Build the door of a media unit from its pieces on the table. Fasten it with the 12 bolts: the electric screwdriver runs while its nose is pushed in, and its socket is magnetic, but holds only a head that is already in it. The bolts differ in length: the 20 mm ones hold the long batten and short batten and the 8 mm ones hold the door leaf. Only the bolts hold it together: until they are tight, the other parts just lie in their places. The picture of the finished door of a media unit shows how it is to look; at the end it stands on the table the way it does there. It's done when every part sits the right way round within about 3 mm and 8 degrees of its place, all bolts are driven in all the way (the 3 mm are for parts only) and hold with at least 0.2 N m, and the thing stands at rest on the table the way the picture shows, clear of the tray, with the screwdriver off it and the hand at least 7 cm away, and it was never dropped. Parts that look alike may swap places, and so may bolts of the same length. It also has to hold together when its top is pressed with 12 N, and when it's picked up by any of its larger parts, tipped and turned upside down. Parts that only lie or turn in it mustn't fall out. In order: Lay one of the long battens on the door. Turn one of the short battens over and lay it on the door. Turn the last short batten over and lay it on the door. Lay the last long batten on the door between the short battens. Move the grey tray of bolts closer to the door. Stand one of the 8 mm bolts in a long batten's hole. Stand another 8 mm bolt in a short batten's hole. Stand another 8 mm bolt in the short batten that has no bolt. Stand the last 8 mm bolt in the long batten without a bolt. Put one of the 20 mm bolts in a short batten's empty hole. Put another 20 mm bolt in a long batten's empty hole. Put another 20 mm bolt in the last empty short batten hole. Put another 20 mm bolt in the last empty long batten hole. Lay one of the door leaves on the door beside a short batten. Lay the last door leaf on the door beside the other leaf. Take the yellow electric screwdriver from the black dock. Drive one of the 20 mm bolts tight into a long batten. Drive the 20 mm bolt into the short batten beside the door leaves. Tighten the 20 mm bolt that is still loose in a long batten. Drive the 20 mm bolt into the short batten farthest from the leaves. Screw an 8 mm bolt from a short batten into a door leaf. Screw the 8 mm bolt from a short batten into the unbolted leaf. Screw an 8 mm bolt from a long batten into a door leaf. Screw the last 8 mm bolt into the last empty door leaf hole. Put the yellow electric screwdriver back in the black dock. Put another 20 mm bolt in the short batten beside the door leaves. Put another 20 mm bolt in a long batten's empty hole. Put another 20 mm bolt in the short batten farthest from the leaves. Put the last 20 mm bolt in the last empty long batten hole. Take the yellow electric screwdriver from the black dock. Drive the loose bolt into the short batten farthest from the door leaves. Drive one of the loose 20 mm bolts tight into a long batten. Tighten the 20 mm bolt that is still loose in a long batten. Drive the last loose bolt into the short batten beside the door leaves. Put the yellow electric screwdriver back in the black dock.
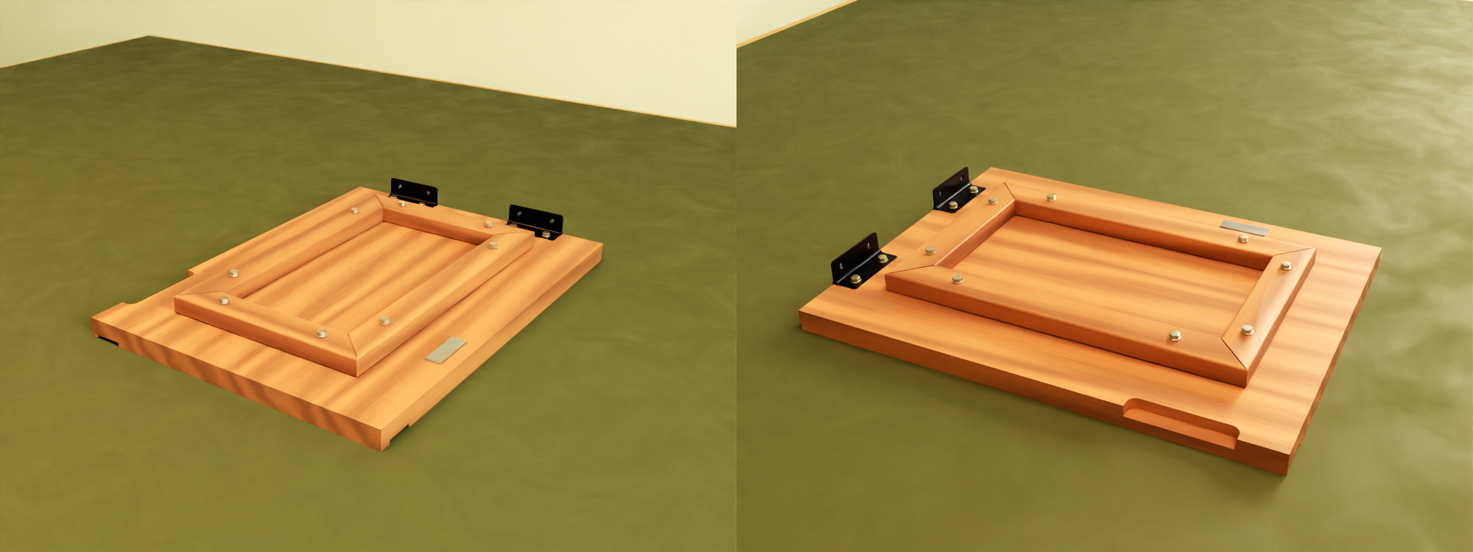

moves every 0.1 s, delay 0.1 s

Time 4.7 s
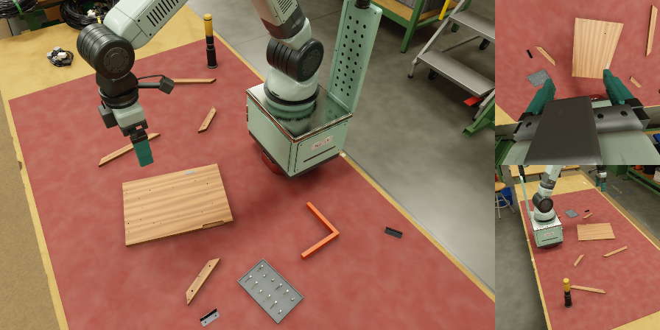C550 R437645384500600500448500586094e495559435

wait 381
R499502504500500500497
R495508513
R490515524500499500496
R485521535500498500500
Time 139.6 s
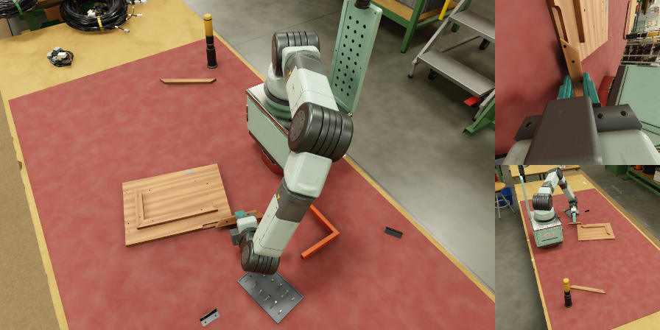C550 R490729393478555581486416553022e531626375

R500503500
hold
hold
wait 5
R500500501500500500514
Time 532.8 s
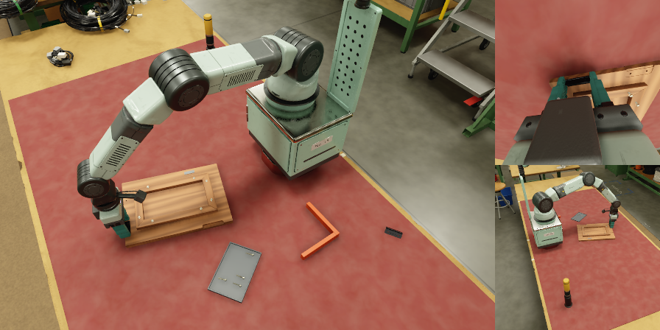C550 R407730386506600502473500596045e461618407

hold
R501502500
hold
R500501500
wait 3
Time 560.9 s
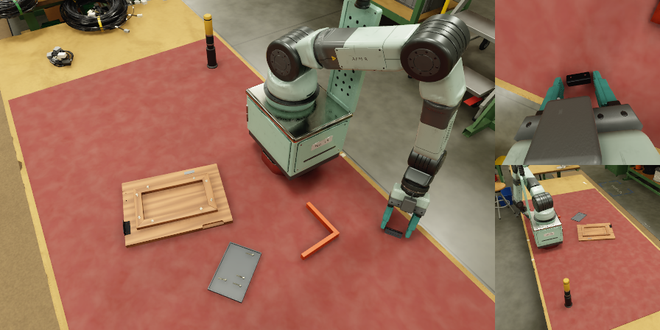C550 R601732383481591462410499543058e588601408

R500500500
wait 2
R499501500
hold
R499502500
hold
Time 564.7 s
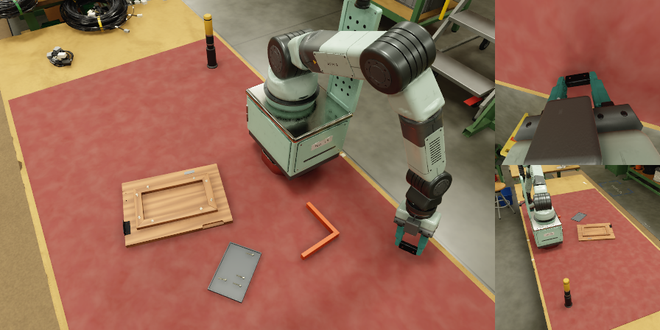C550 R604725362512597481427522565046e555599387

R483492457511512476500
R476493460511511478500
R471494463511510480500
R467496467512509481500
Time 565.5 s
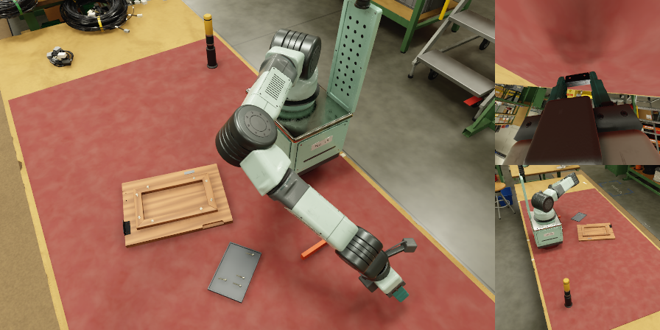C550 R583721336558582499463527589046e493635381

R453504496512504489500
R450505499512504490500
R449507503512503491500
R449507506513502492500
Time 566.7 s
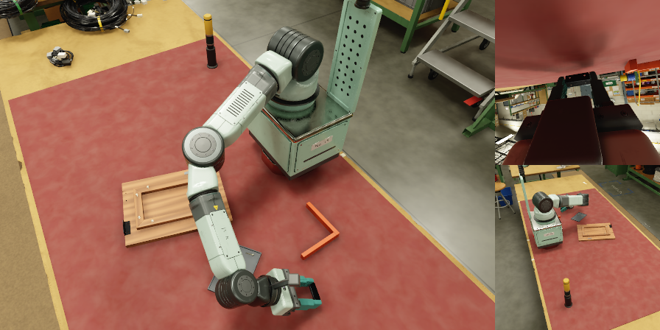C550 R537730337581556518478501597046e471665399

hold
hold
hold
hold
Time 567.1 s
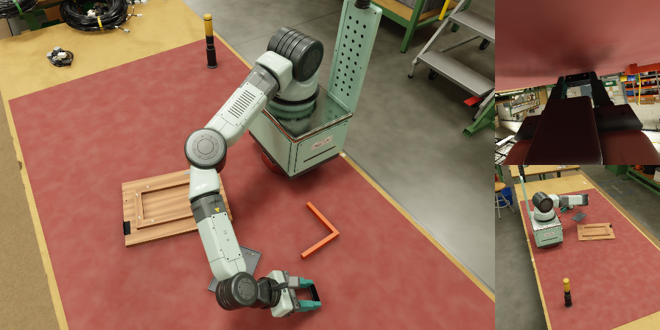C550 R537731337581556519477500597046e471664398

hold
R500501500
R500502500
R500502500
R500502500
hold
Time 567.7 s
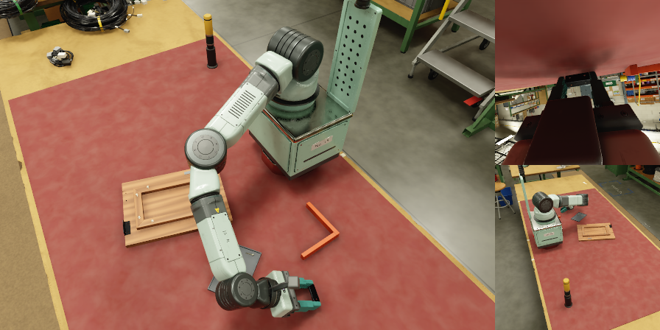C550 R537731337581556519477501597046e471665398

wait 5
Re500509503
R500502500500500501515
R500502500500500500512
hold
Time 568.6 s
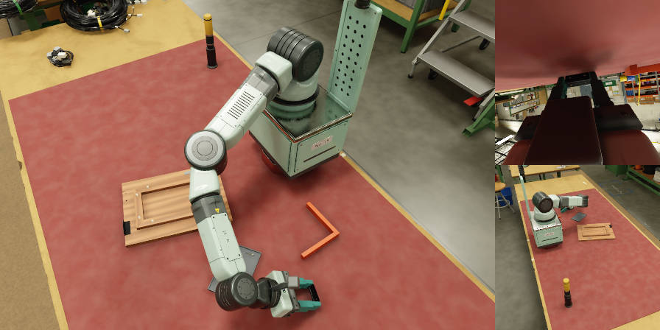C550 R537732337581556518477501597049e471667399

hold
R501499501500500501500
R501491500
R501482500500500502500
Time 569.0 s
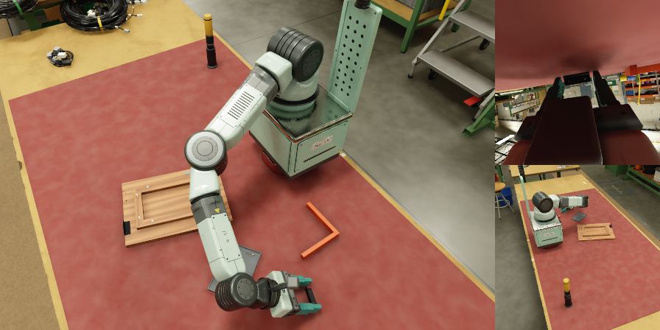C550 R537731337581556519477500597058e471666399

R501479501499500504500
R502483501498500508500
R504491501496500516504
R505496500495500524500
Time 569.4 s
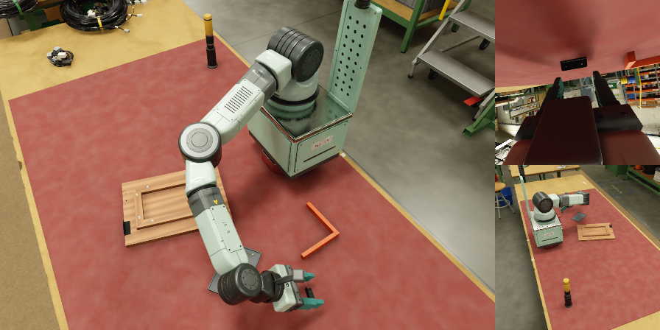C550 R538724337575563517478500597058e467655399

R505500500494500527500
R504501500494500529500
R503502501494500529500
R503501501494500529500
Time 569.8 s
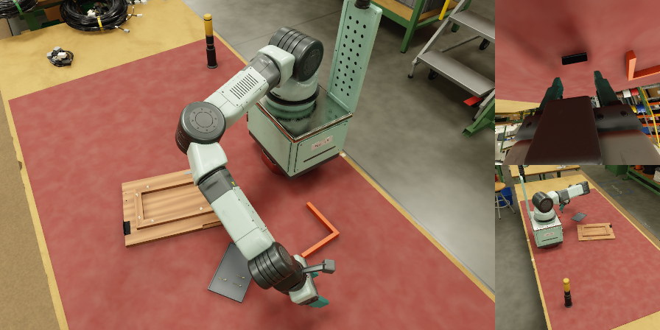C550 R540724337545589510477500597062e475633391

R503501501494500528500
R503500501494499526500
R501499501495500520500
R501498500497500513500
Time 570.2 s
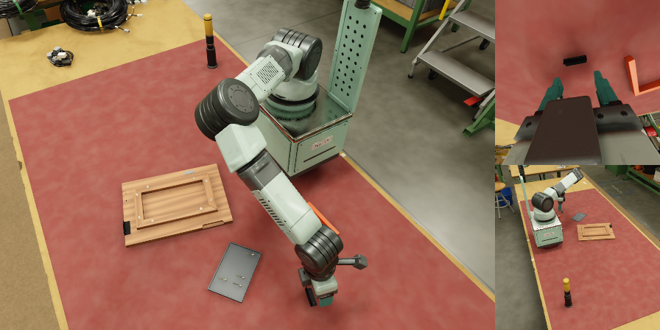C550 R541724338508600502477500597062e492617384

R500499500498500507500
hold
hold
hold
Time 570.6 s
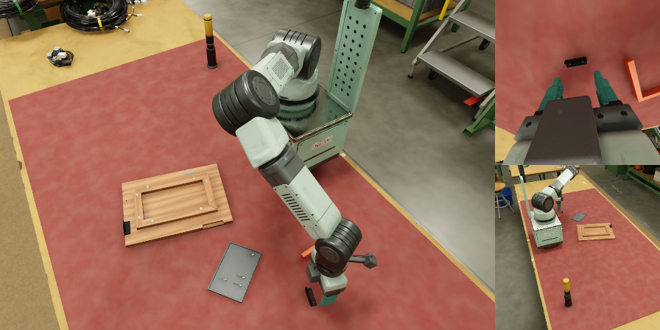C550 R541724338499600499477501597062e496614383

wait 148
R500500500500500500497
R494502499501500500507
R485504497
R483507497
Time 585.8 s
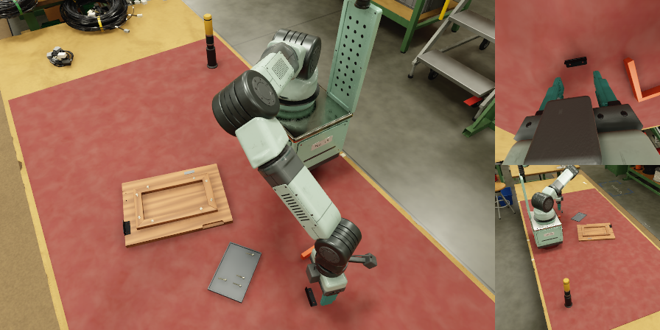C550 R539724338499600500477500597059e494615384

R487509498
R494511499
R497511498
R500511499500500500503
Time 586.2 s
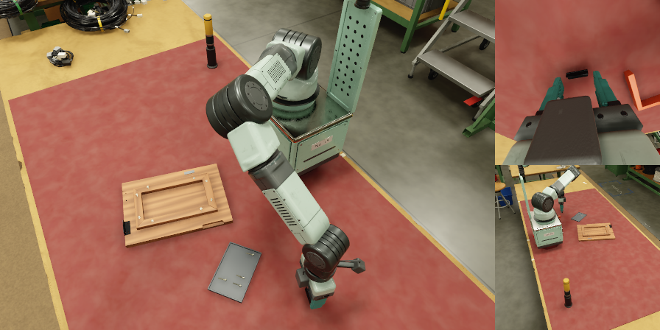C550 R535728337500600500477500597059e493618384

R501510500
R501508500
R500508500
R500506500499500500496
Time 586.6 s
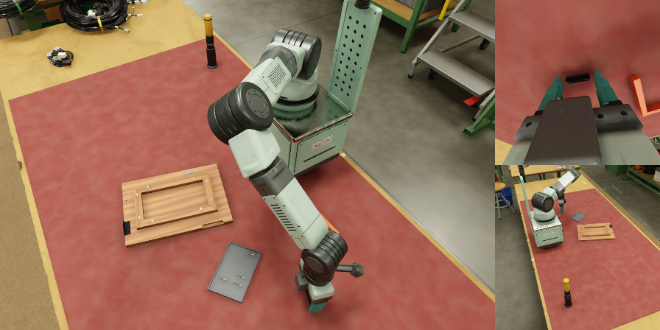C550 R535732336500600500477500597062e493621382

hold
R501500500500500500500
R500500500500500500506
R500500500500500500460
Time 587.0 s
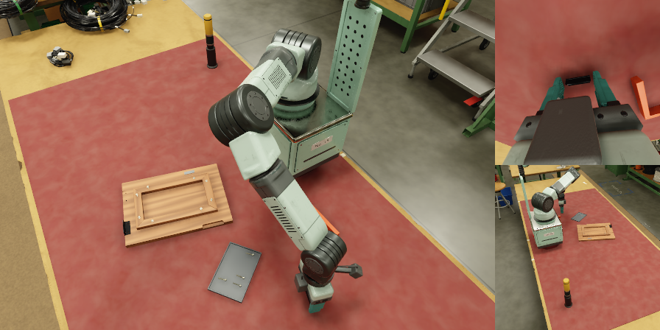C550 R535733336499600500477500597058e493622382

R500500500500500500460
R500500500500500500490
R500500500500500500490
R500500500500500500490
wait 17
R500494500
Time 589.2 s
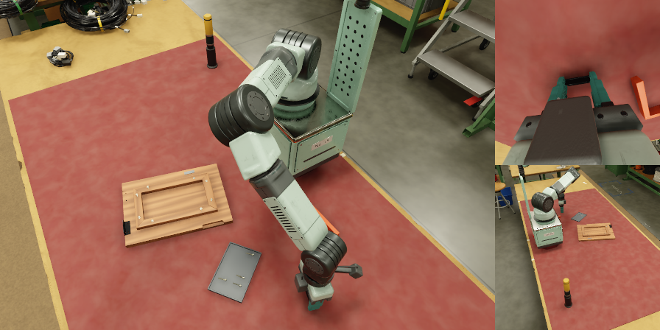C550 R535733336500600500477500597045e493622382

R500483500
R497474501
R493473503
R483476508
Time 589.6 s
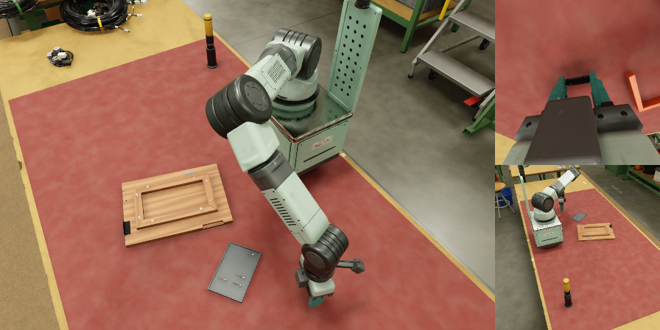C550 R534724337499600499477500597045e491615385

R472482516e479478518
R462487522500500499500
R457491526
R455494527500499499500
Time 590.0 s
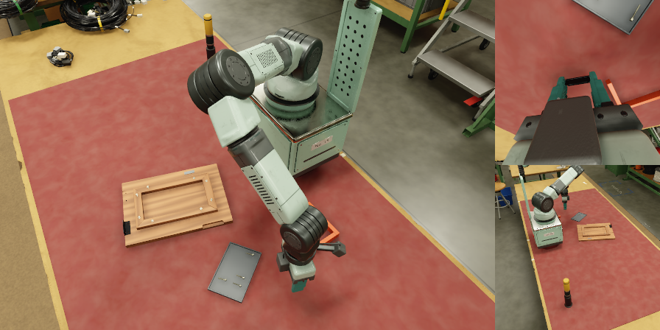C550 R522719344500600499477501597045e484608391

R453495528
R453495527
R453495527501500499500
R456495526
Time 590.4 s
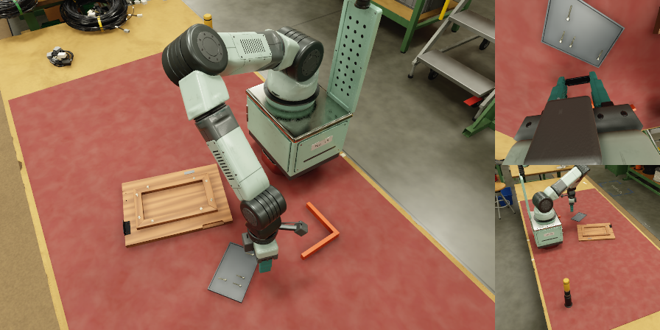C550 R502716355501600499476501597045e471602404

R456496526
R455496526500499500500
R455496525500499499500
R455496524
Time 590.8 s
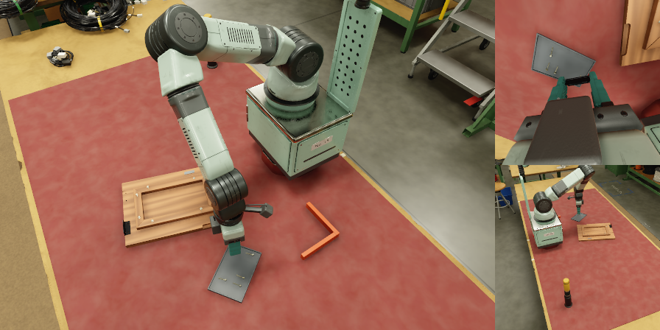C550 R484715366502600499475501597045e461599418

R457497524
R456499525500500500500
R455499525
R455500525500500499500
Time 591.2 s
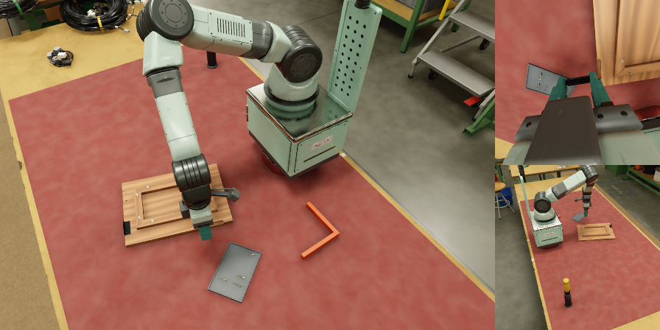C550 R463714377503600499475501597045e451599436

R453501527
R452502528
R453503527500499500500
R454505526
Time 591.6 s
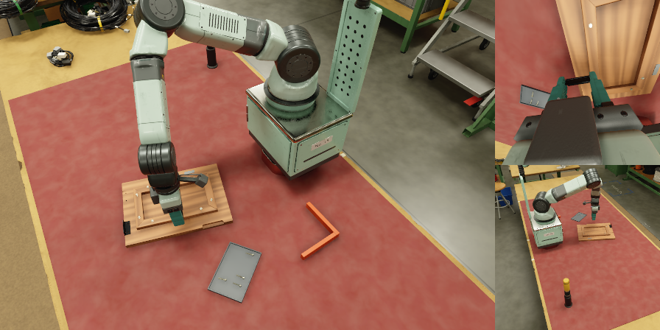C550 R446714387504600499475502597045e447601447

R455507527500500499500
R454508527
R456507526
R455507526500499500500
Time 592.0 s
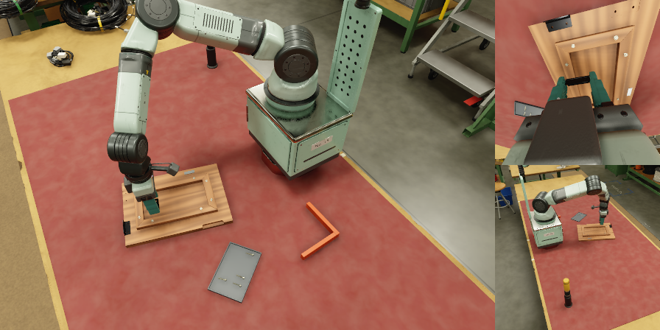C550 R425717400506600499475502597045e442609461

R455506526
R457507524500500499500
R457506523
R464511518
